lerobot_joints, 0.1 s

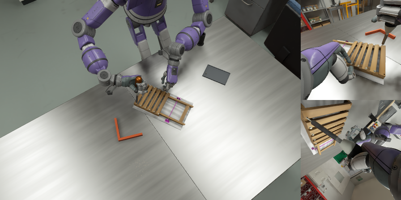R joints -3 55 14 96 -36 53 -22, 448 -349 183, 97 25 3, -23 92 -30, 0, tips 36 65 102, 20 37 70, 5 35 70, -9 32 64. L joints 55 2 -69 90 14 -59 63, 402 -216 56, -15 -40 -90, -94 35 0, 3, tips 17 -34 106, 18 -61 108, 6 -44 74, -10 -41 66. Torso joints 459. Base. Camera 899 -590 1100, -39 22 -89, 55 84 -3
{"right_j1.pos": -3.3, "right_j2.pos": 55.1, "right_j3.pos": 13.9, "right_j4.pos": 96.0, "right_j5.pos": -35.9, "right_j6.pos": 52.6, "right_j7.pos": -22.3, "right_grip.pos": 0, "right_thumb_x.pos": 35.7, "right_thumb_y.pos": 65.4, "right_thumb_z.pos": 102.0, "right_index_x.pos": 19.9, "right_index_y.pos": 36.6, "right_index_z.pos": 69.8, "right_middle_x.pos": 5.3, "right_middle_y.pos": 35.1, "right_middle_z.pos": 69.6, "right_ring_x.pos": -9.2, "right_ring_y.pos": 31.8, "right_ring_z.pos": 63.6, "left_j1.pos": 55.0, "left_j2.pos": 2.4, "left_j3.pos": -69.4, "left_j4.pos": 90.2, "left_j5.pos": 13.9, "left_j6.pos": -58.7, "left_j7.pos": 63.4, "left_grip.pos": 3, "left_thumb_x.pos": 17.3, "left_thumb_y.pos": -34.0, "left_thumb_z.pos": 106.4, "left_index_x.pos": 18.2, "left_index_y.pos": -60.5, "left_index_z.pos": 107.6, "left_middle_x.pos": 6.3, "left_middle_y.pos": -43.8, "left_middle_z.pos": 73.8, "left_ring_x.pos": -9.8, "left_ring_y.pos": -40.7, "left_ring_z.pos": 65.6, "t1.pos": 458.6, "forward.pos": 0.0, "left.pos": 0.0, "turn_left.pos": 0.0}

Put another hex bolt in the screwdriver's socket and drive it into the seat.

{"right_j1.pos": -3.5, "right_j2.pos": 55.1, "right_j3.pos": 13.9, "right_j4.pos": 95.9, "right_j5.pos": -35.7, "right_j6.pos": 52.8, "right_j7.pos": -22.2, "right_grip.pos": 0, "right_thumb_x.pos": 33.7, "right_thumb_y.pos": 71.3, "right_thumb_z.pos": 98.8, "right_index_x.pos": 21.6, "right_index_y.pos": 44.6, "right_index_z.pos": 54.8, "right_middle_x.pos": 4.8, "right_middle_y.pos": 45.1, "right_middle_z.pos": 56.5, "right_ring_x.pos": -11.0, "right_ring_y.pos": 43.7, "right_ring_z.pos": 53.5, "left_j1.pos": 55.0, "left_j2.pos": 2.4, "left_j3.pos": -69.4, "left_j4.pos": 90.2, "left_j5.pos": 13.9, "left_j6.pos": -58.7, "left_j7.pos": 63.4, "left_grip.pos": 3, "left_thumb_x.pos": 17.2, "left_thumb_y.pos": -34.1, "left_thumb_z.pos": 106.4, "left_index_x.pos": 17.9, "left_index_y.pos": -59.6, "left_index_z.pos": 107.5, "left_middle_x.pos": 6.5, "left_middle_y.pos": -43.5, "left_middle_z.pos": 74.2, "left_ring_x.pos": -9.8, "left_ring_y.pos": -40.6, "left_ring_z.pos": 65.7, "t1.pos": 458.6, "forward.pos": 0.0, "left.pos": 0.0, "turn_left.pos": 0.0}
